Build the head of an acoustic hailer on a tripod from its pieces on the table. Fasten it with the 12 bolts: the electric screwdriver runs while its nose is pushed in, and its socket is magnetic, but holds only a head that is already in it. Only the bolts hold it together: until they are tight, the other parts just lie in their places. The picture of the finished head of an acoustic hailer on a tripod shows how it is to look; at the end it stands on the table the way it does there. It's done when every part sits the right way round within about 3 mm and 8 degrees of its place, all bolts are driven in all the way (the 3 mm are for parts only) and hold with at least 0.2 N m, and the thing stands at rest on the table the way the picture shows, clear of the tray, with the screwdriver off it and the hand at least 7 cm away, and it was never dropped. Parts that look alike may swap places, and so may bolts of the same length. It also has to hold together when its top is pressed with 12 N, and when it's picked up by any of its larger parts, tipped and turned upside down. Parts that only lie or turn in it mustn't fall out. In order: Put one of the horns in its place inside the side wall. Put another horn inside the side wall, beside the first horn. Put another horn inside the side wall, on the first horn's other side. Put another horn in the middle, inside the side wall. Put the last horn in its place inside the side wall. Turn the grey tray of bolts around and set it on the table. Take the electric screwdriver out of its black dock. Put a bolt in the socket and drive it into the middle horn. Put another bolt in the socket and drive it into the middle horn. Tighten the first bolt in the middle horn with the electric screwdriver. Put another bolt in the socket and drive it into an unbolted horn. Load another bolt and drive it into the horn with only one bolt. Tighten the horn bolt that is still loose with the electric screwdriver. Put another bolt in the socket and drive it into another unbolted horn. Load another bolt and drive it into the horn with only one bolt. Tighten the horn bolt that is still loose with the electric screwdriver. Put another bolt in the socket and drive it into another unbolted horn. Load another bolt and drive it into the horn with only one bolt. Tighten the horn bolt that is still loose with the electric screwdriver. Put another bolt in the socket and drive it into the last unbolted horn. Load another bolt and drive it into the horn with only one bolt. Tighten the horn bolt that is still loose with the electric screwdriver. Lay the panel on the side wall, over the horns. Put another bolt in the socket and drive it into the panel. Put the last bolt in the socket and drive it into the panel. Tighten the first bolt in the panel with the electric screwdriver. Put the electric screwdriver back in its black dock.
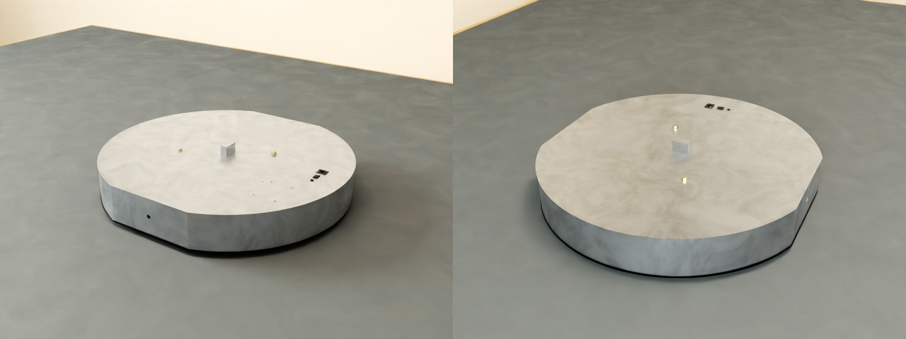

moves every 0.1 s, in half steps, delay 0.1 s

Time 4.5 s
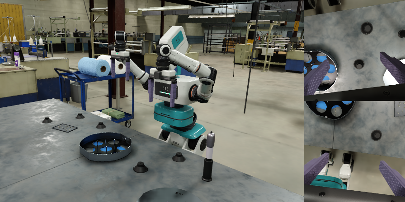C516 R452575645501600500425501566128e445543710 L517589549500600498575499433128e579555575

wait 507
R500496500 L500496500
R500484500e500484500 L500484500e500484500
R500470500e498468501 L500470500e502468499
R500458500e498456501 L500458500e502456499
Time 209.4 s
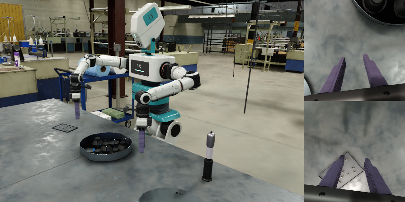C516 R379643639499600501522501403066e387555712 L493643529500600499503501600045e556561568

R464502505500534500523
R453504507500544500500
R444504508500550500521
R440508508500552500500
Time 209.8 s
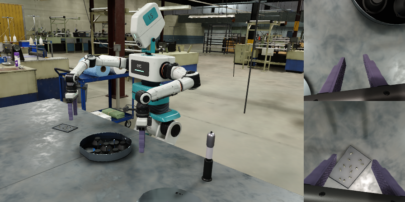C516 R369644641500600501493501400108e387556713 L493643529500600499503501600045e556561568

R440510505500552500510
R447516506500544500500
R461520505499534503500
R476522503499522503500
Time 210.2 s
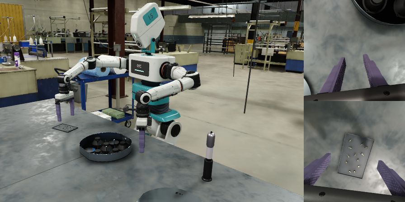C516 R358647643500600501460501408118e388560710 L493643529500600499503501600045e556561568

R489520502
R496516500500502500500
R497506499500502500505
hold
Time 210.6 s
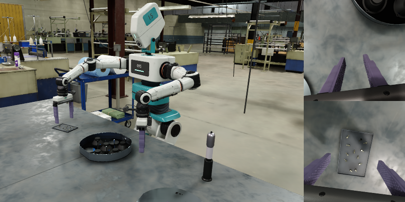C516 R356650643500600501456501410118e388562709 L493643529500600499503501600045e556561568

hold
hold
R500500500500498500497
hold
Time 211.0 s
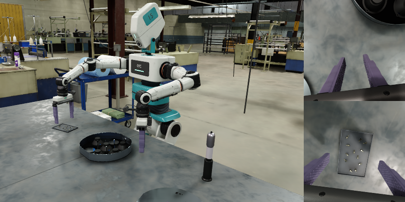C516 R356650643500600501456501410123e388562709 L493643529500600499503501600045e556561568

R500500500500500500500
R500500500500500500507
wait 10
R500502500
R500508500
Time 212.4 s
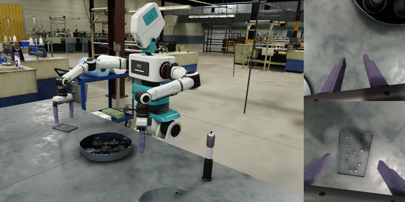C516 R356650643500600501456501410120e388562709 L493643529500600499503501600045e556561568

R500518500
R500528500
R500536500
R500540500
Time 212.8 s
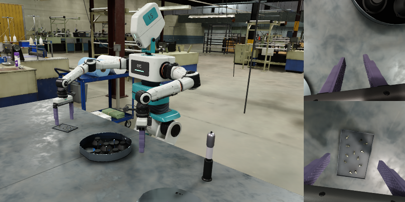C516 R356655643500600501456501410120e389565708 L493643529500600499503501600045e556561568

R502540499
R499534498
R500526500
R500516500
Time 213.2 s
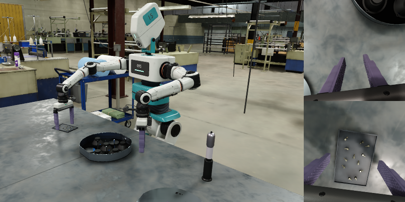C516 R356663643500600501456501410120e390570706 L493643529500600499503501600045e556561568

R501510502
hold
hold
R500500500500500500465
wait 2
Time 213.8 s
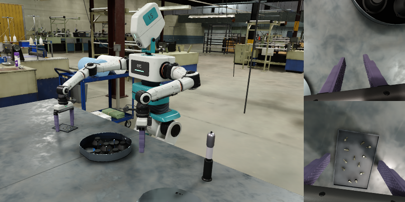C516 R356665643500600501456501410120e390570706 L493643529500600499503501600045e556561568

hold
hold
hold
hold
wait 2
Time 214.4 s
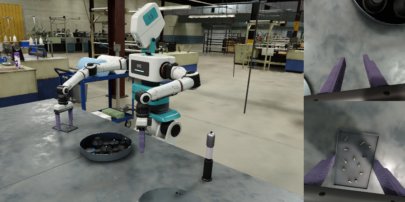C516 R356665643500600501456501410096e390570706 L493643529500600499503501600045e556561568

hold
hold
hold
hold
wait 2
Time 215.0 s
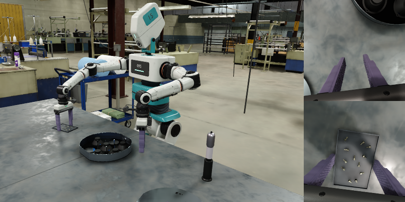C516 R356665643500600501456501410096e390570706 L493643529500600499503501600045e556561568

hold
hold
hold
hold
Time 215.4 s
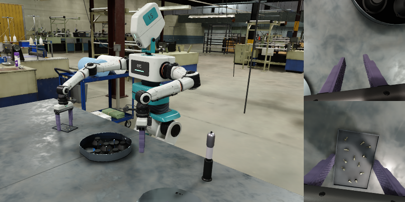C516 R356665643500600501456501410096e390570706 L493643529500600499503501600045e556561568

hold
hold
hold
hold
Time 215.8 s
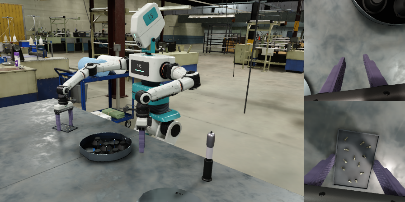C516 R356665643500600501457501410096e390570706 L493643529500600499503501600045e556561568

hold
hold
hold
hold
R499498498
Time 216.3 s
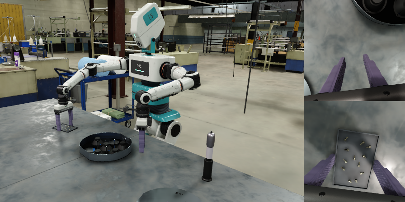C516 R356665643500600501457501410096e390570706 L493643529500600499503501600045e556561568

hold
R499494498
R499492498
R500488500
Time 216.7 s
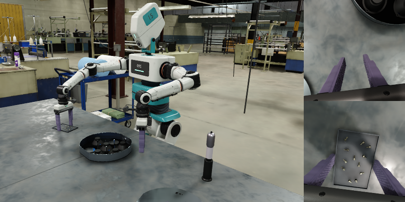C516 R356665643500600501456501410096e390570706 L493643529500600499503501600045e556561568

R502484499500498500500
R503482501498494501500
R504478502498490501500
R505480504500486500500
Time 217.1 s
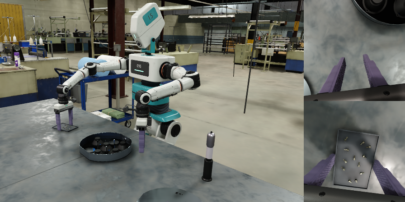C516 R357663643500600500459500409096e389569708 L493643529500600499503501600045e556561568

R508484505500480500500
R511488507500476500500
R512490509500472500500
R516492511500468500500
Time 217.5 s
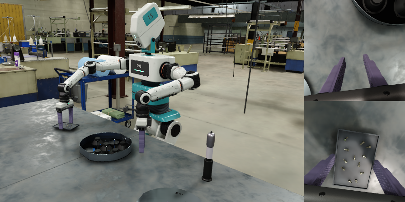C516 R359661644500600501475501403096e388567711 L493643529500600499503501600045e556561568

R519494512500466500500
R519494512500462500500
R519494512500460500500
R521494511500460500500
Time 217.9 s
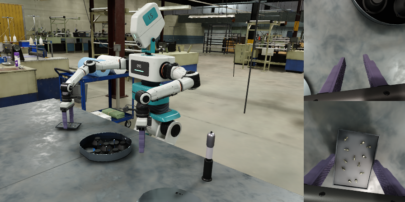C516 R364661647500600501507501400096e386566715 L493643529500600499503501600045e556561568

R519494512500462500500e495488512
R519494512500462500500
R519494512500460500500
R521494511500460500500
